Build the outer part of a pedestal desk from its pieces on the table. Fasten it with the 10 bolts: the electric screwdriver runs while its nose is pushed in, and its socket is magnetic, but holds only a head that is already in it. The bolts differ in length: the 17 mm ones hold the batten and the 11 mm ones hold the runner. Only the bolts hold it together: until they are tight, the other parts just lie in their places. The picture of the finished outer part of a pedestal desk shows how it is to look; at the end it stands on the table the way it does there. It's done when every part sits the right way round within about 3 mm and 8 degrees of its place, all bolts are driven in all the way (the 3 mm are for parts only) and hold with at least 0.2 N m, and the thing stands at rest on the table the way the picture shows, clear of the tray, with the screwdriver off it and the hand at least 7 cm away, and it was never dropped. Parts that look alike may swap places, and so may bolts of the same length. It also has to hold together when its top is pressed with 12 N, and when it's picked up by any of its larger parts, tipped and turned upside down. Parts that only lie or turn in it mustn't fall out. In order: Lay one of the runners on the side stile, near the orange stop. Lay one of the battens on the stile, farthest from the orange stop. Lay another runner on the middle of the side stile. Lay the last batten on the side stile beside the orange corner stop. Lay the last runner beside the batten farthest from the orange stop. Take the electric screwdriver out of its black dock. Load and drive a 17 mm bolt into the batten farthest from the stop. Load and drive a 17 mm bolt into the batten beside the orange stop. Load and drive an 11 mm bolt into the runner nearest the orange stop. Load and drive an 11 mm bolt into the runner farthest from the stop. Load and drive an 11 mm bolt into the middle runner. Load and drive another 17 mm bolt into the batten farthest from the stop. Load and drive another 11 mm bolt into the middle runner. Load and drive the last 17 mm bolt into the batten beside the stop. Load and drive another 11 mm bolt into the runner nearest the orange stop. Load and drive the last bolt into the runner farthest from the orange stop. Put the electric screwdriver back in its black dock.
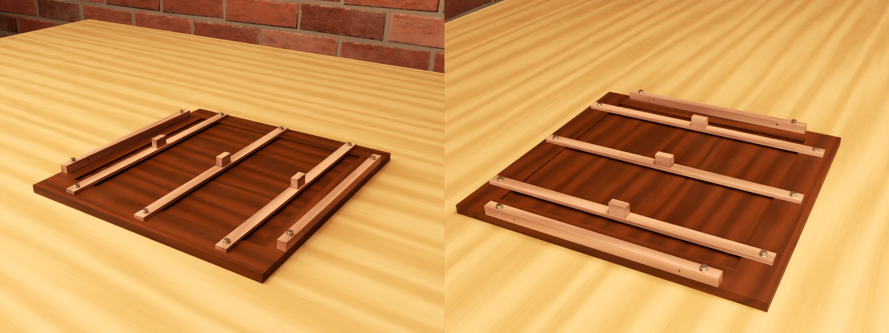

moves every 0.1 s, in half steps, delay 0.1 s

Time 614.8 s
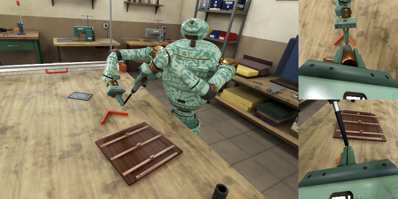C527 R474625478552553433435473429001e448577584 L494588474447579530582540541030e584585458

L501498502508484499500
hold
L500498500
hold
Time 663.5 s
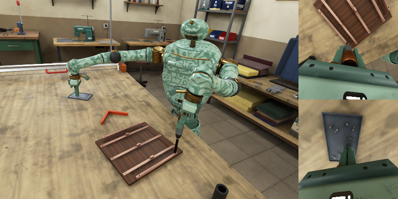C527 R386643535500600500511500401002e447577571 L541602403480598506523499597030e605572445

R559474449494510492500
R573484436493512488500 L500508500
R580492431492514486500
R581496429493512488500
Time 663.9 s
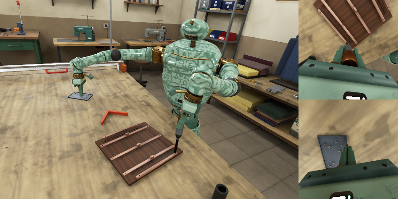C527 R399638523505600495504495400002e447575576 L541603403481598506523499597030e605572445

R581498431493512488500
R581500435492514486500e499494494
R581500435492514486500
R580500433495512487500
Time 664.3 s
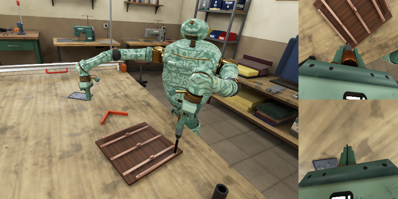C527 R416638509513598489493490401002e447574576 L541603403481598506523499597030e605572445

R580498433495512487500
R578496434495512487500 L502508499
R576494433495512487500
R575494431495512487500
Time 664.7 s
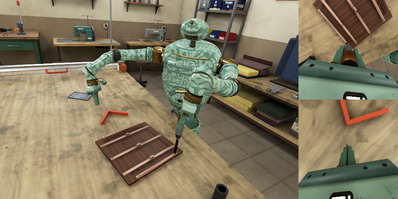C527 R434637494521596484483487402002e447575571 L541603403481598506523499597030e605572445

R577498430495512487500
R580500431494512485500
R580498433494512485500
R582494433495512487500
